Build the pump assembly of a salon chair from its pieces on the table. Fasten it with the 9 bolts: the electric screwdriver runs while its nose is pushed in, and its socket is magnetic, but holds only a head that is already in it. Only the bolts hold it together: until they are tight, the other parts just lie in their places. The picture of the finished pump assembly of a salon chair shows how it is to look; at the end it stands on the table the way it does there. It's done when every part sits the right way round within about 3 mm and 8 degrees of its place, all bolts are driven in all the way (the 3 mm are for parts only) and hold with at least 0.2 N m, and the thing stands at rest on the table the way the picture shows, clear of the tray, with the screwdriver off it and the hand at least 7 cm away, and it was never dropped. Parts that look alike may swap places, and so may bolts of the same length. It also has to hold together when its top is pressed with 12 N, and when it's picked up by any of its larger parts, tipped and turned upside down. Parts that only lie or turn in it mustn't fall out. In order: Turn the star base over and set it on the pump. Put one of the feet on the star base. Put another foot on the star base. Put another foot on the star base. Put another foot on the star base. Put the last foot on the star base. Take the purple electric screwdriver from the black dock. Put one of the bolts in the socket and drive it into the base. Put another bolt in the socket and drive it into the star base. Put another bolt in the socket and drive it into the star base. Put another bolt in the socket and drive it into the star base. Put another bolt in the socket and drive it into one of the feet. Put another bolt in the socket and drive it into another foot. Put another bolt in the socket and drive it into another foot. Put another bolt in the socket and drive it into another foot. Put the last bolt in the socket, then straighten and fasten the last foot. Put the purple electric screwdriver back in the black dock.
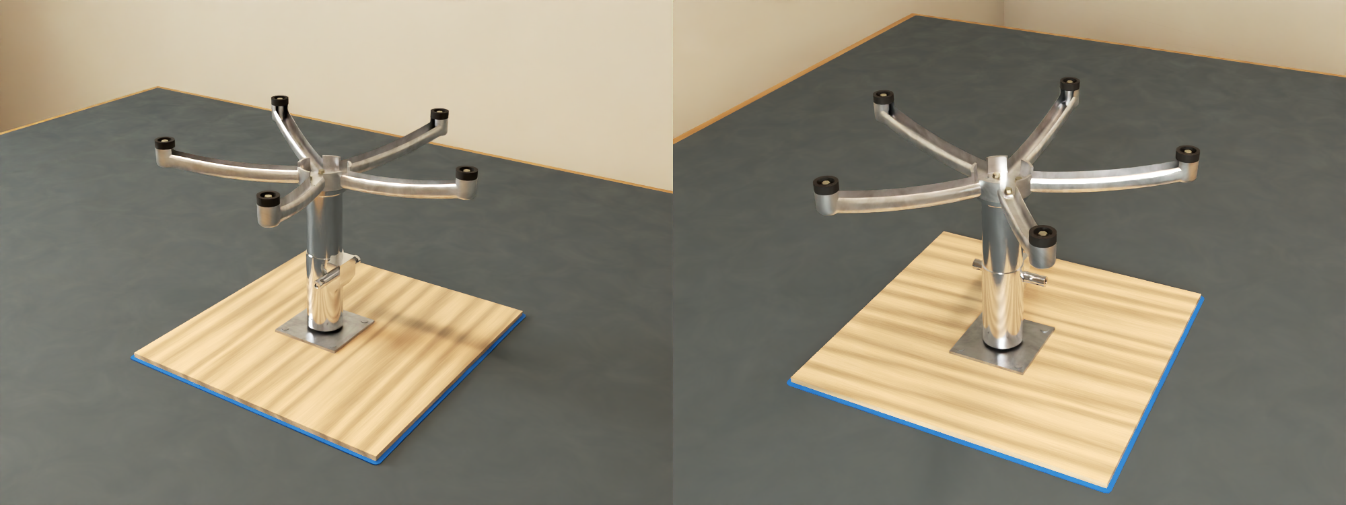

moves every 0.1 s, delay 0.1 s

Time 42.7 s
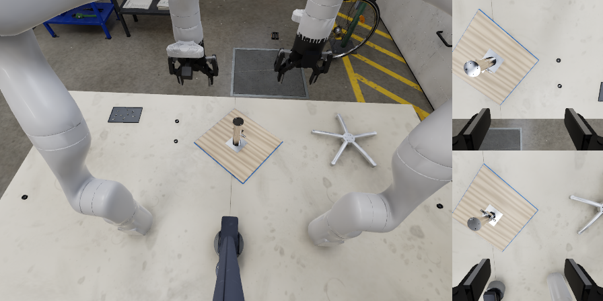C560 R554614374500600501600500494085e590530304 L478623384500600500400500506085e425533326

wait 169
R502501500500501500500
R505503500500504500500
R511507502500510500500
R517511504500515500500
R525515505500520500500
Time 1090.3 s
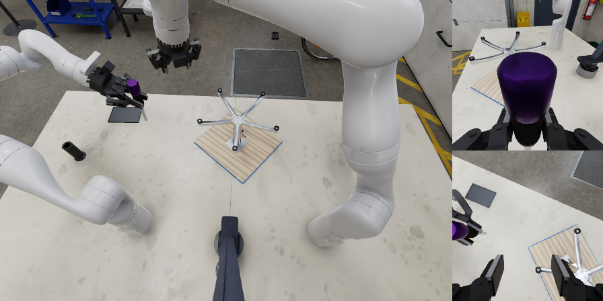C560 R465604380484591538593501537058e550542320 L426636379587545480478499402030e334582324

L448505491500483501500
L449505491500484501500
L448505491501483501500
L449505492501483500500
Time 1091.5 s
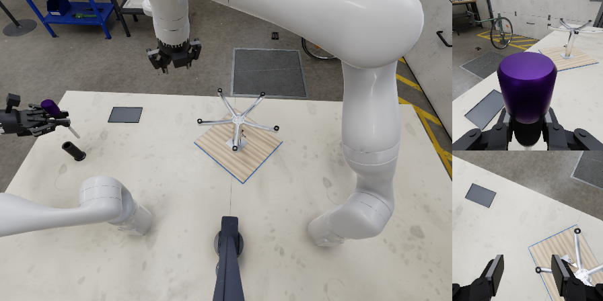C560 R465605380484591538593501537058e550542320 L359645368578541547552500414030e330588263

L462512493501488498500
L475510496500492499500
L484507497500495499500
L493504499
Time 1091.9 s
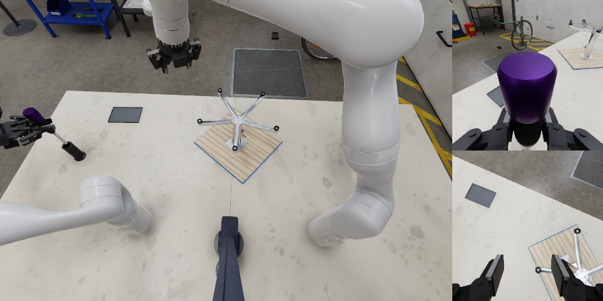C560 R465604380484591538593501537058e550542320 L345650365571538560565499424030e330595255

L498501500500499500500
hold
hold
hold
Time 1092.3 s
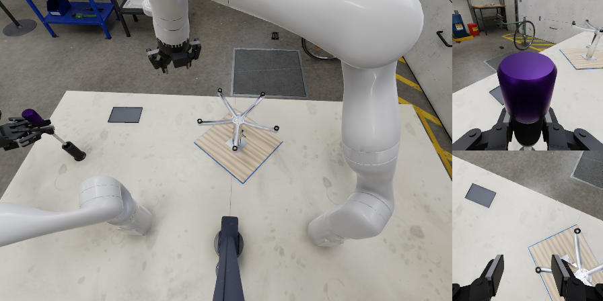C560 R465604380484591538593501537058e550542320 L344651365570537561566499425030e330596254

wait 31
L500500500
L500502500
L500507500
L500513500501500500500
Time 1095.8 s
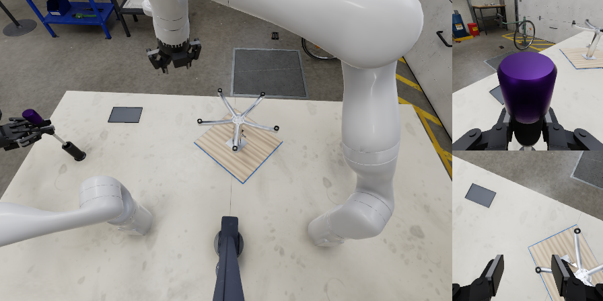C560 R465605380484591538593501537058e550542320 L344651365570538561566499425030e330596254

L500518500
L500523500
L500525500
L500526500
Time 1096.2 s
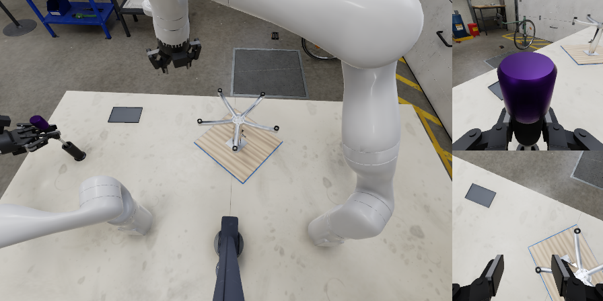C560 R465605380484591538593501537058e550542320 L344660365570537561566499425030e328601254

L499523500
L500519499
L500515499
L500512500
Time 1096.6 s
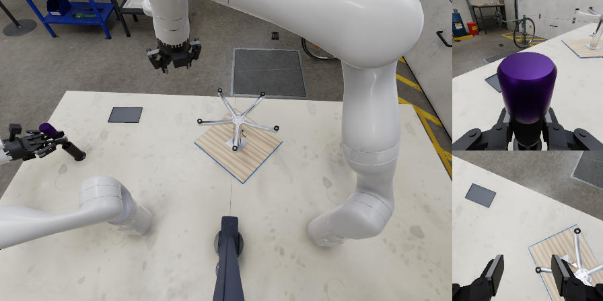C560 R465605380484591538593501537058e550542320 L344669365570537561566500425030e326608254

L499509500
L499508500
L500506500
L501504500
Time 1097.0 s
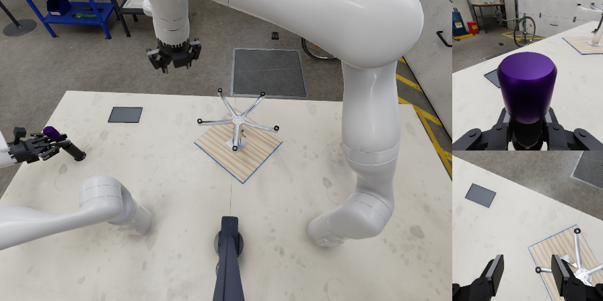C560 R465604380484591538593501537058e550542320 L343674365570537561566499425030e325611254

L500502500
hold
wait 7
L501501500500500500528
hold
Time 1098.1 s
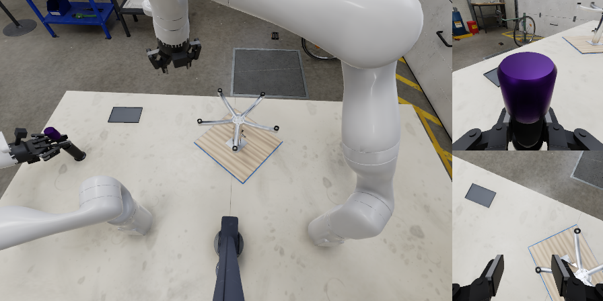C560 R465605380484591538593501537058e550542320 L343674365570537561566499425030e325612255

hold
hold
hold
hold
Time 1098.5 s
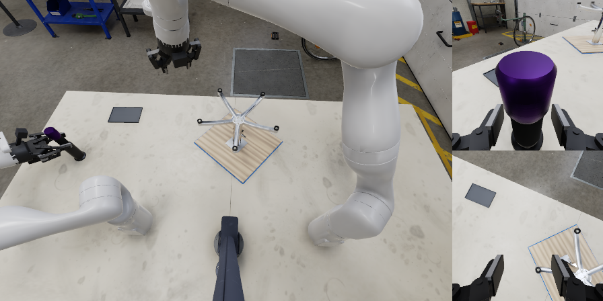C560 R465605380484591538593501537058e550542320 L344675365570537561566499425058e325612255

L499499499
L496497497
L492495493
L486492488
L482491484e503500494
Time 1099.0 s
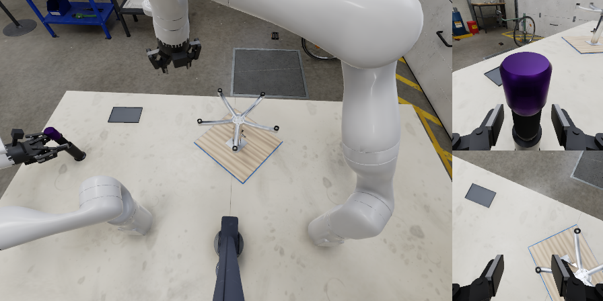C560 R465605380484591538593501537058e550542320 L341673363570537561566499425058e325611254

L481490483
L484491485
L488493490
L492496494
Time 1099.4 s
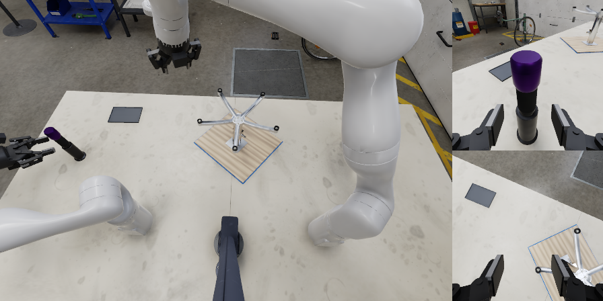C560 R465605380484591538593501537058e550542320 L334669356570537561566500425058e326610252

L497499497
L499500499
L500500500
hold
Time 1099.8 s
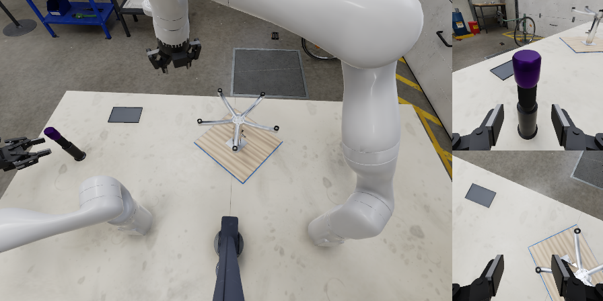C560 R465604380484591538593501537058e550542320 L332668355570537561566499425058e326610251

hold
hold
hold
hold
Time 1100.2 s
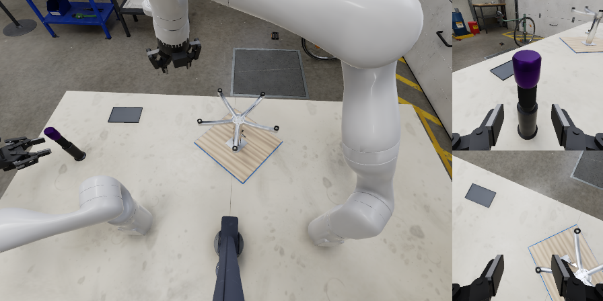C560 R465605380484591538593501537058e550542320 L332668355570537561566499425058e326610252

hold
hold
hold
hold
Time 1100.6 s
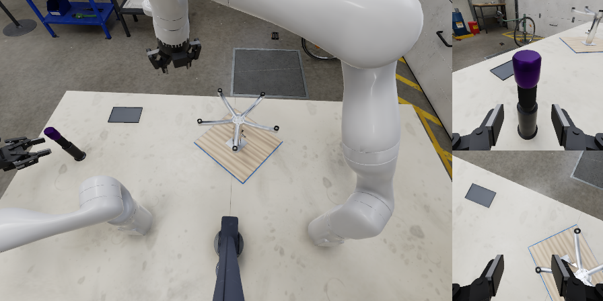C560 R465605380484591538593501537058e550542320 L332668355570537561566499425058e326610252

done
